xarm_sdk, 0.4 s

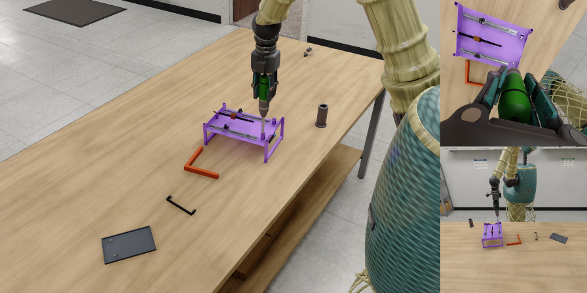R 467 -533 271, -1 -1 -100, -95 32 1, 35. Base. Camera 414 646 946, 14 -78 -61, -99 -15 -3
arm.set_servo_cartesian([466.6, -533.4, 271.2, 179.5, -0.5, -108.9])
arm.set_gripper_position(266)
base.move(0.0, 0.0, 0.0)

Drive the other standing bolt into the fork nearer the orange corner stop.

arm.set_servo_cartesian([465.7, -533.7, 273.2, 179.3, -0.5, -109.0])
arm.set_gripper_position(3)
